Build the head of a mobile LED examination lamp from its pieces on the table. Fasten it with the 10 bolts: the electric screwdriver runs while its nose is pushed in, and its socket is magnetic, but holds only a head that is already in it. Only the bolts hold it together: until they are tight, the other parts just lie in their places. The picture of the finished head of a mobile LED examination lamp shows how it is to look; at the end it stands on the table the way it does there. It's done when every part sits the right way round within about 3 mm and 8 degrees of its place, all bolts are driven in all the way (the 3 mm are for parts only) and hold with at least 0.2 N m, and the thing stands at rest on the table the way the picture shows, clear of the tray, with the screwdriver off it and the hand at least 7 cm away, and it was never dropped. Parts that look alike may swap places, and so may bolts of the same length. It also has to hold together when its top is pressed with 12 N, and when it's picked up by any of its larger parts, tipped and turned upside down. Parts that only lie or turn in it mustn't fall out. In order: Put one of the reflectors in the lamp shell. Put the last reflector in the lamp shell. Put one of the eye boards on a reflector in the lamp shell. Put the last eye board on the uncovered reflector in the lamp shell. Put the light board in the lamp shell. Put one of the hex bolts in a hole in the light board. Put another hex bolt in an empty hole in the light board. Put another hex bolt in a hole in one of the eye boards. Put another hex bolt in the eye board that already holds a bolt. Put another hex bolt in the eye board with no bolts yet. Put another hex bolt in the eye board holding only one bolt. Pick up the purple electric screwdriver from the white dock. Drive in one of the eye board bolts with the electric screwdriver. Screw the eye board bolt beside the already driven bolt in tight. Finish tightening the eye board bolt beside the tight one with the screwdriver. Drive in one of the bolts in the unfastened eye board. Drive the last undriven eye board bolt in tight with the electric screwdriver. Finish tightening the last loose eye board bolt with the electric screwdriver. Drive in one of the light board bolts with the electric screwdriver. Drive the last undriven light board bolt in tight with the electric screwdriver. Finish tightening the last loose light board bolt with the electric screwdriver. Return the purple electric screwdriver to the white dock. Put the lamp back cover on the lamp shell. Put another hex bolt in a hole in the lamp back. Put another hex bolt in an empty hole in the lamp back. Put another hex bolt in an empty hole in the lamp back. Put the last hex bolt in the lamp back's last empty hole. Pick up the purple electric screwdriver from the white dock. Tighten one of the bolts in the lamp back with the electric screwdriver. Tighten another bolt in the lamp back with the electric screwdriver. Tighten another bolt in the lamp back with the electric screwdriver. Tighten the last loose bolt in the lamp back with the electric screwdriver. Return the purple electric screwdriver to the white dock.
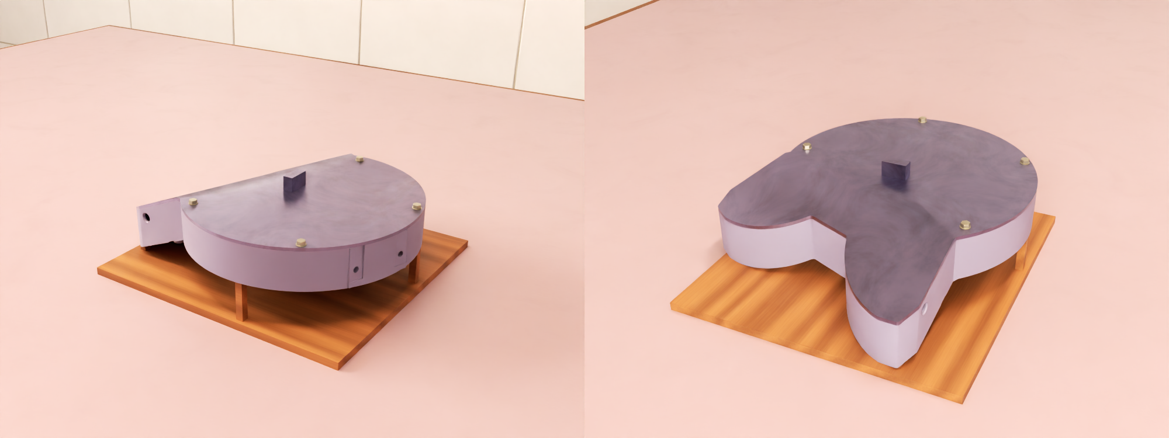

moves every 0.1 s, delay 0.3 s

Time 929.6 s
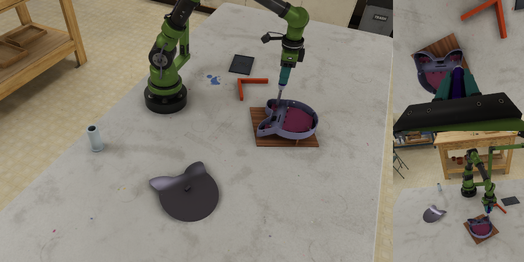C545 R583666484501600500525500597027e511581495

R501502501
hold
R501502501
R500501501
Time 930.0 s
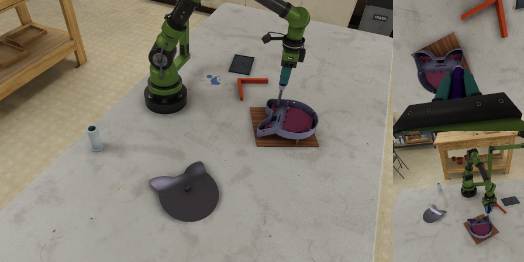C545 R583666484501600499525500597027e511581495

hold
R499501501
hold
hold
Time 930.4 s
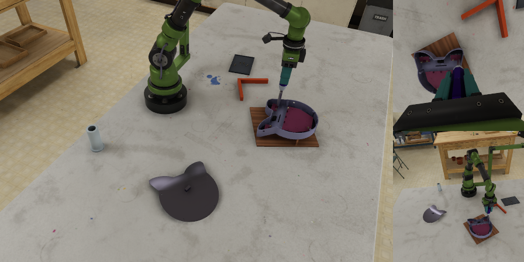C545 R583666484500600499525501597027e512581495

hold
hold
hold
hold
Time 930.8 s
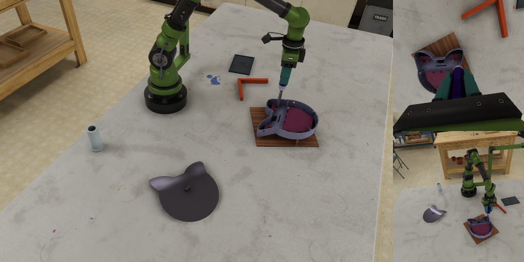C545 R583666484501600499525500597027e511581495

hold
hold
hold
hold
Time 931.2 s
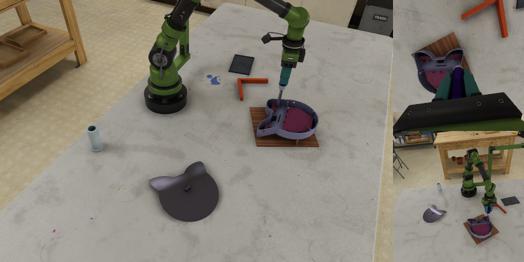C545 R583666484501600499525500597027e511581495

hold
hold
hold
hold
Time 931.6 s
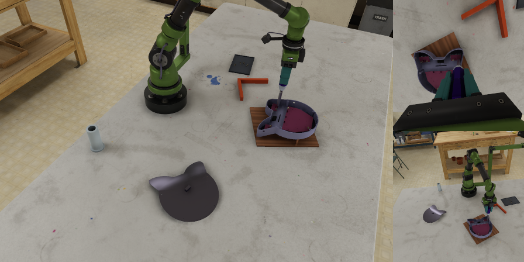C545 R583666484501600499525500597027e511581495

hold
hold
hold
R500502501
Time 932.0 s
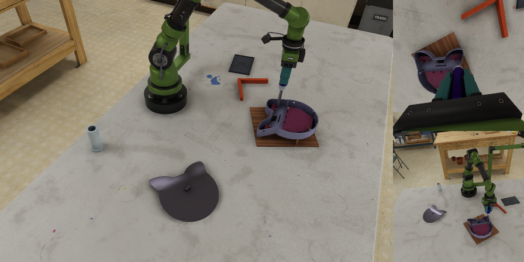C545 R583666484501600499525500597027e511581495

R500503501
R500504501
hold
hold
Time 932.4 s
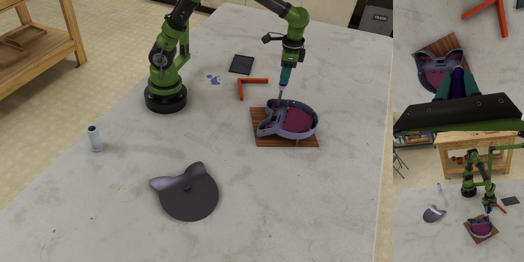C545 R583666484501600499525500597027e511581495

R500503501
hold
hold
hold
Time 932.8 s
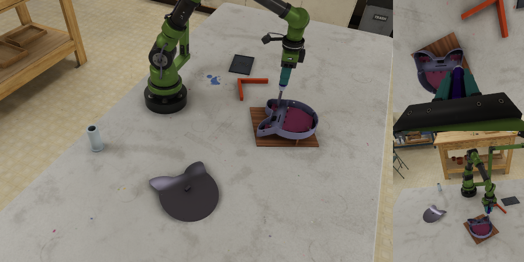C545 R583666484501600499525501597027e511581495

R500501500
R500499500
hold
R500501501
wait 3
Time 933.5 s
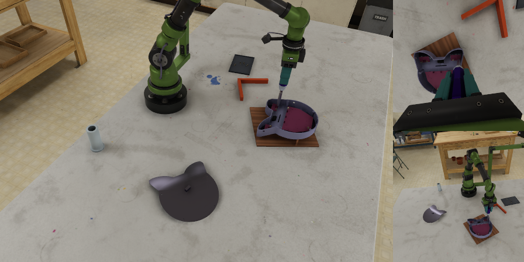C545 R583666484501600500525500597027e511581495

hold
hold
hold
hold
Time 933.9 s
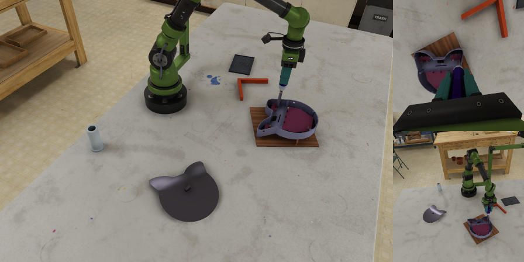C545 R583666484501600499525500597027e511581495

hold
hold
hold
hold
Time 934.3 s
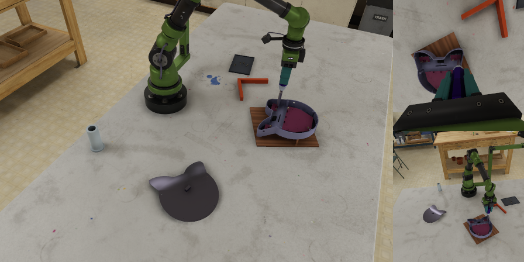C545 R583666484501600499525500597027e511581495

hold
hold
hold
hold
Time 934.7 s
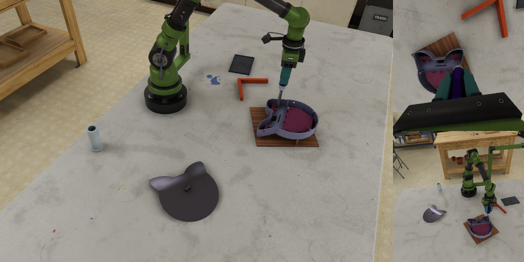C545 R583666484501600499525500597027e511581495

hold
hold
R500502501
R500503500
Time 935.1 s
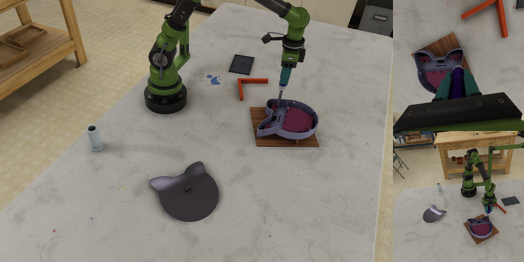C545 R583666484501600499525500597027e511581495

R500504500
R501504501501500501500
R507504502499500507500
R511503502499500511500
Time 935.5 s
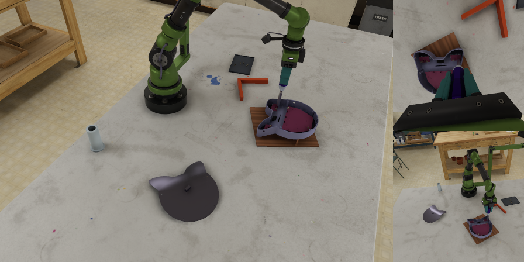C545 R583666484501600499525500597027e511581495

R507504501500500507500
R501504502500500501500
R496503506496500497500
R492502509493500494500
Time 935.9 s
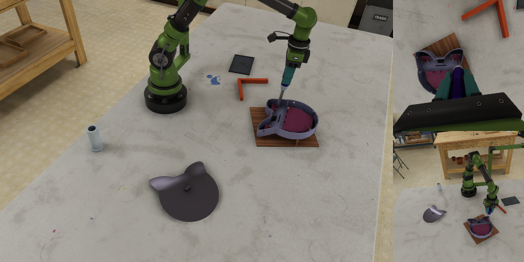C545 R586666484491600498525504597027e518585495

R489502507496499491500
R487502502500499489500
R487502497505500490500
R489502493509500493500
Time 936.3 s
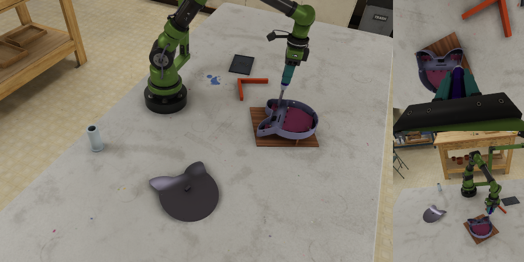C545 R585667486495599491525510596027e515583498

R494502490511500498500
R499502490512499503500
R504503491511499507500
R507503494508500511500
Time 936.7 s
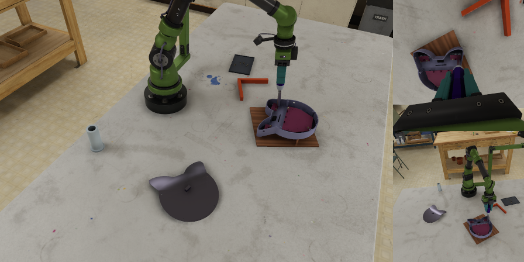C545 R581667485512599495525501597027e503577497

R509503499503500513500
R508504504498499511500
R501503508494499503500
R494501510492500496500
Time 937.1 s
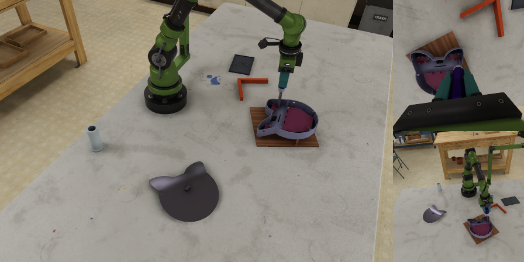C545 R583666481505599510525489596027e510581492

R494499507
R497499502499500500500
hold
R499500500
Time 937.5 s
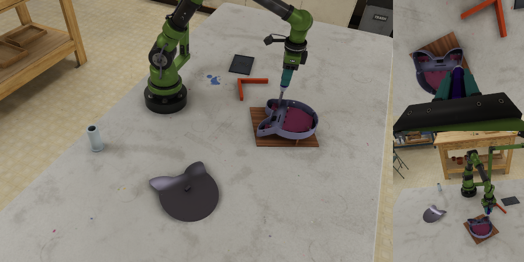C545 R584666483501600501525499597027e512581495

hold
hold
R499500500
hold
